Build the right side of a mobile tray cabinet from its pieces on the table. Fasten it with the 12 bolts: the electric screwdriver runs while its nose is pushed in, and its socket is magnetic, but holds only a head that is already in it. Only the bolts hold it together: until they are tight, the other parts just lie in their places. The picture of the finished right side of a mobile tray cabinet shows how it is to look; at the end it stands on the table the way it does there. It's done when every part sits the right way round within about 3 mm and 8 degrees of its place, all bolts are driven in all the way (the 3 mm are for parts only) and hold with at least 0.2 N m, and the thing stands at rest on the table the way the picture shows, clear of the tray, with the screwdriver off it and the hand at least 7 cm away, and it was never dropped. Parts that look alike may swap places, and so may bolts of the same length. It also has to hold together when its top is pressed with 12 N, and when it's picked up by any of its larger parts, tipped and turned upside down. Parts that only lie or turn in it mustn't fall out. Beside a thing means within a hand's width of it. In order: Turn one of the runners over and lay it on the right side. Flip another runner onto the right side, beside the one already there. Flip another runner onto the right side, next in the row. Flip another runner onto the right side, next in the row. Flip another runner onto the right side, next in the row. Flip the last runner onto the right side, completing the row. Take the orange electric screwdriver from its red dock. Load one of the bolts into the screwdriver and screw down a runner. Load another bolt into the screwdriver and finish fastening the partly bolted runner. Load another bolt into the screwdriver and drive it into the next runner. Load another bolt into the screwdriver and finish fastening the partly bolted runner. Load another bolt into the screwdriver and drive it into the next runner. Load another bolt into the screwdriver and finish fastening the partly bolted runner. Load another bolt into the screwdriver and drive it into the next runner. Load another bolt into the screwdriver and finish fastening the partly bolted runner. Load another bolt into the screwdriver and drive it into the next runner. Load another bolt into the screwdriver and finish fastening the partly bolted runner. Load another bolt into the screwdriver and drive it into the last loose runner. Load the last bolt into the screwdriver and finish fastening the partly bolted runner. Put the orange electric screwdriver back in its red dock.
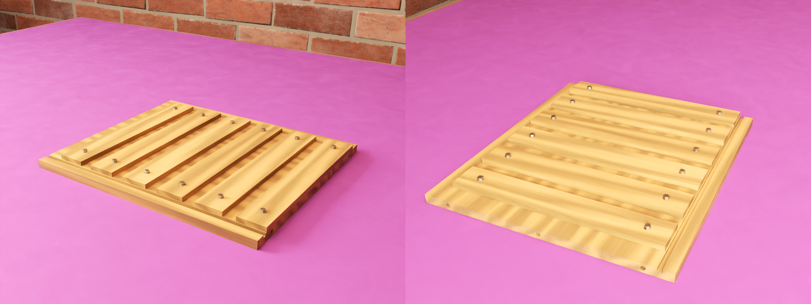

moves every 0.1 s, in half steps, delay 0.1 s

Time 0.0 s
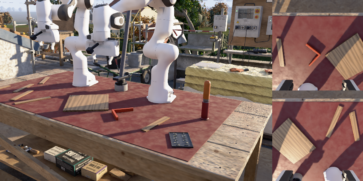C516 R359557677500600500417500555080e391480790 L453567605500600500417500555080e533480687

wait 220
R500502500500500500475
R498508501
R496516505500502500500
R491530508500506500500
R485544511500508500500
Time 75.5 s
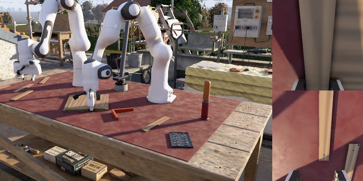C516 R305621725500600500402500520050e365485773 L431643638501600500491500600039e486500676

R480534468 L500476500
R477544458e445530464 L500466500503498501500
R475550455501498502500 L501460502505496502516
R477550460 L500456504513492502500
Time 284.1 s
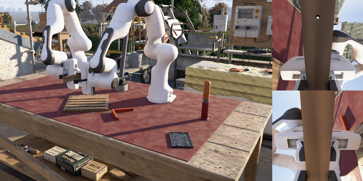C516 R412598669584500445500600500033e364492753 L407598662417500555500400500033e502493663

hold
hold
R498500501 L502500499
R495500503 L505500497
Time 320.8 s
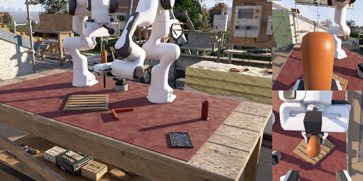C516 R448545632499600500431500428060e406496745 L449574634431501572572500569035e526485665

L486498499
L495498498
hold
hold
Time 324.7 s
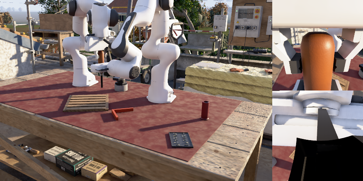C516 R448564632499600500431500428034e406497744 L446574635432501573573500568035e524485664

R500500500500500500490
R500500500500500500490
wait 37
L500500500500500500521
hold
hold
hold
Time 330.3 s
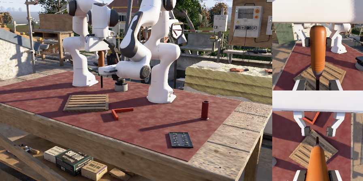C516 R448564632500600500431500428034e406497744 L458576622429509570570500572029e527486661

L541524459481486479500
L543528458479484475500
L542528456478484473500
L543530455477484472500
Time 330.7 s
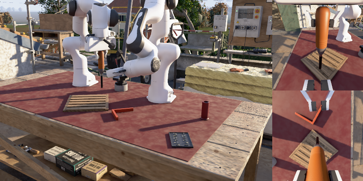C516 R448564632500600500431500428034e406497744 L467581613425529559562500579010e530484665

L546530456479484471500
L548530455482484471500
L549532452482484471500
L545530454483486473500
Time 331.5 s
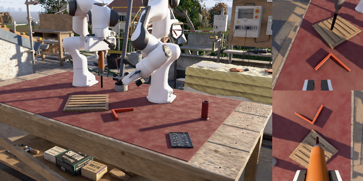C516 R448564632500600500431500428034e406497744 L485592595433567533545500590010e533483670

L545530454487486473500
L556536445488484470500
L562538440487484468500
L566540438487484468500
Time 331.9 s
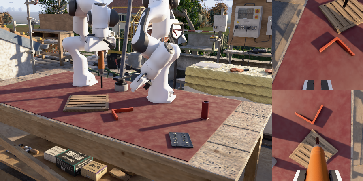C516 R448564632499600500431500428034e406497744 L496599585445581521535499594010e533483668

L569538436489484467500
L573542434490484466500
L572544432490484466500
L574548431491486468500
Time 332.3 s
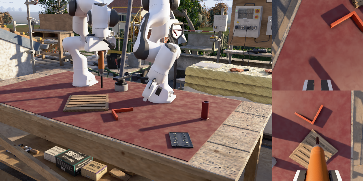C516 R448564632500600500431500428034e406497744 L511608571463593510524500597010e532486660

L575546430492486470500
L575546430493486472500
L575546430494488473500
L573544434496488477500e482542439
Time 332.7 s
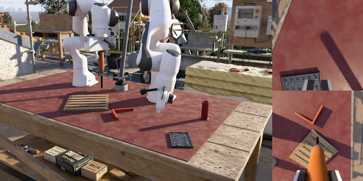C516 R448564632500600500431500428034e406497744 L527617556483598503514500599010e530492648

L569540438495490480500
L557534447496492484500
L547530457498494488500
L534522467499496489500
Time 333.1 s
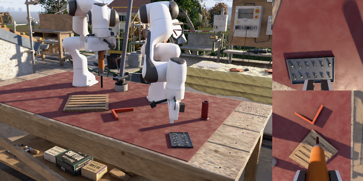C516 R448564632500600500431500428034e406497744 L540625544496600500508500600010e527501636

L522514478498498492500
L510508490
L504504495
hold
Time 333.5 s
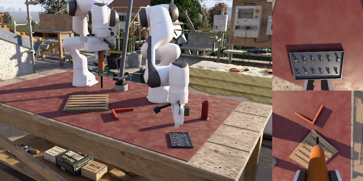C516 R448564632500600500431500428034e406497744 L544628540500600499506501600010e527505632

hold
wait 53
L498504497
L498508492500498500500
L495516487500496500500
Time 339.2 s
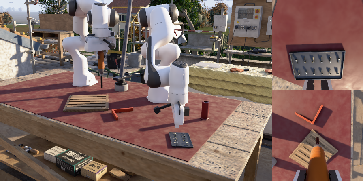C516 R448564632500600500431500428034e406497744 L544628540500600499506501600010e527506632

L494522481500496500500
L492530477500496500500
L495530475500496500500
L495528475500496500500
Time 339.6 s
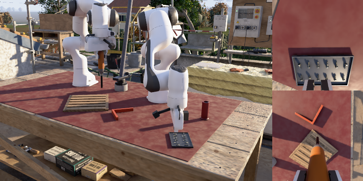C516 R448564632499600500431500428034e406497744 L543633536500600500503500600010e526510628

L495526480500496500500
L495518487498496501500
L498510492
L500504496
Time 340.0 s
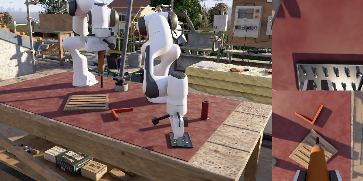C516 R448564632499600500431500428034e406497744 L542638532500600500500500600010e525516624

L499502498
hold
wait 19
L500504500
L500510500
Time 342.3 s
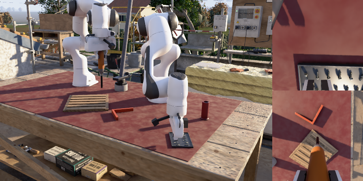C516 R448564632500600500431500428034e406497744 L542638531500600499500501600010e526516623

L500516500
L500520500
L500518500
L500516500
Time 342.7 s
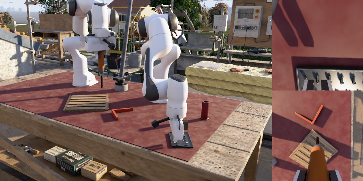C516 R448564632500600500431500428034e406497744 L542641531500600499500501600010e526518622

L500508500
L501506502
hold
hold
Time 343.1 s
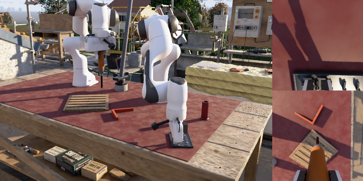C516 R448564632500600500431500428034e406497744 L542644531500600499500501600010e526519621

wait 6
L500502500
hold
L500504500
hold
L500502500
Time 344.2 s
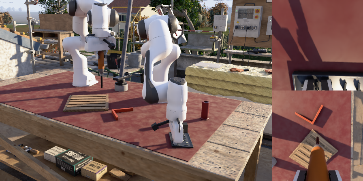C516 R448564632500600500431500428034e406497744 L542644531500600499500501600010e526520621

L500502500
hold
L500502500
L500502500
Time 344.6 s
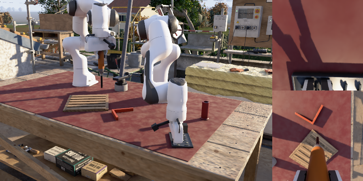C516 R448564632500600500431500428034e406497744 L542645531500600499500501600011e526520621

L500504500
R500500500 L500500500
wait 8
L500500500500500500489
hold
hold
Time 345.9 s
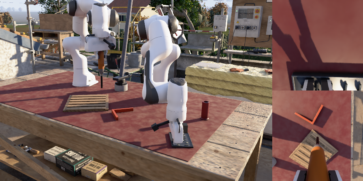C516 R448564632500600500431500428034e406497744 L542645531500600499500501600010e526520621

L499500498
hold
hold
hold
hold
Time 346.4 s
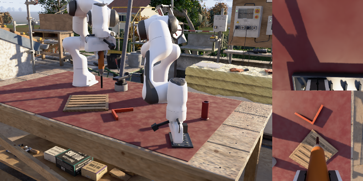C516 R448564632500600500431500428034e406497744 L542645531500600499500501600002e526520621

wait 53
L500498500
L500494500
L500488500
L499480503502498499500
L493474508503494501500
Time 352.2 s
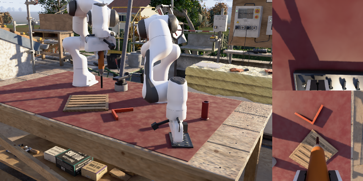C516 R448564632500600500431500428034e406497744 L542643531500600499500501600002e526519621

L485470518505490504500
L474468528508482507500
L462470539515474510500
L448474554520464512500
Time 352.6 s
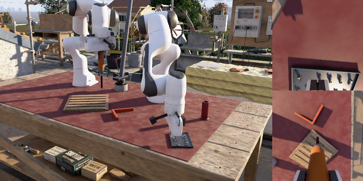C516 R448564632500600500431500428034e406497744 L538637536496600503489496599002e525514625

L435478568527456515500
L426480576529452516500
L427482578531450515500
L427482578534452511500
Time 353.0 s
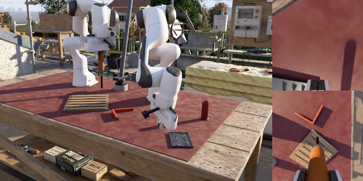C516 R448564632500600500431500428034e406497744 L524632550482597518459476588002e524507631

L428482577535454510500
L428484577537454509500
L428486577539456508500
L426484576540458505500
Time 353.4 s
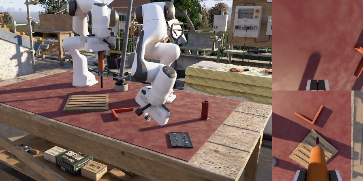C516 R448564632500600500431500428034e406497744 L509628566467588533434453559002e522502637

L426482572543458503500
L424482568545460502500e485494513
L423484566544464501500
L420482561545466498500
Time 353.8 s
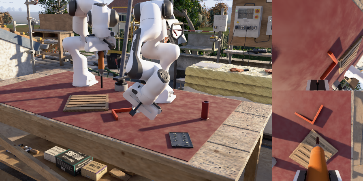C516 R448564632499600500431500428034e406497744 L493625582453575546423440520002e521499640

L418482558546466497500
L417484556549468498500
L416484554551470497500
L418484555552472494500
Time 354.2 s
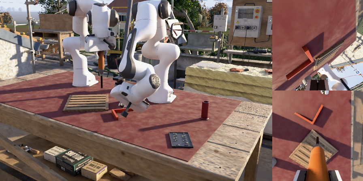C516 R448564632499600500431500428034e406497744 L476621594442559556421443479002e517499642

L420484561551476492500
L426484569555476492500
L432484579559478490500
L445484581556482489500
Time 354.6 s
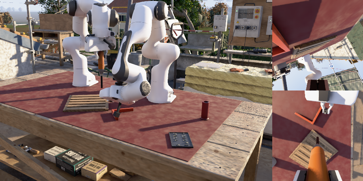C516 R448564632499600500431500428034e406497744 L459618608434539564425463445002e514500642

L457486584551486492500
L469488575542488493500
L478494567536490494500
L485496554525494495500
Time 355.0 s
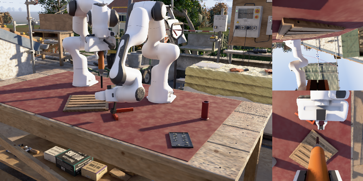C516 R448564632500600500431500428034e406497744 L450615624429521568430491429002e512500643

L489500541517496497500
L489498525509498500500
L492500514
L495502507
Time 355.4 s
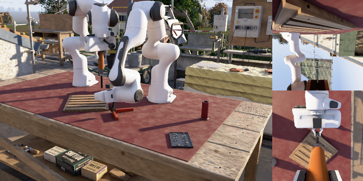C516 R448564632500600500431500428034e406497744 L448615632428514568432500427002e511500644

hold
L500500500
hold
hold
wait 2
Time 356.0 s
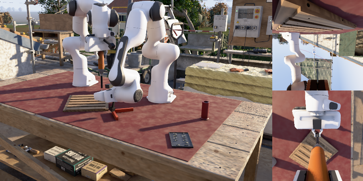C516 R448564632500600500431500428034e406497744 L448615633428514568432500427002e511500644

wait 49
R500502500
R498506501
R499510503
R499510503
R499510503
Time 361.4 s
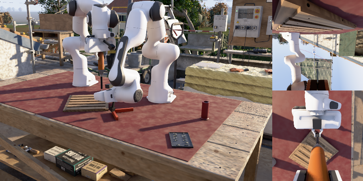C516 R448566632499600500431500428034e406497744 L448615633428514568432500427002e511500644

R498512501
R500510500
R500512500
R500514500
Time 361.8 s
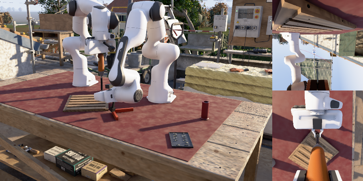C516 R448568632500600500431500428034e406497744 L448615633428515568432500427002e511500644

R500516500
R500514500
R498514501
hold
